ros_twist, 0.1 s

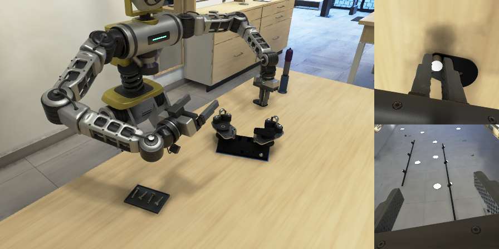R 459 -188 262, 0 97 25, -99 3 -14, 96. L 398 391 22, 0 0 -100, -98 18 0, 14. Base. Camera 919 -796 638, -55 66 -51, 77 64 0

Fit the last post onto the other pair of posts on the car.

right_twist: {linear: {x: 0.002, y: 0.004, z: 0.018}, angular: {x: 0.00, y: 0.00, z: 0.00}}
right_gripper: {position: 0.096}
left_twist: {linear: {x: 0.001, y: 0.002, z: 0.019}, angular: {x: 0.00, y: 0.00, z: 0.00}}
left_gripper: {position: 0.000}
cmd_vel: {linear: {x: 0.000, y: 0.000}, angular: {z: 0.00}}
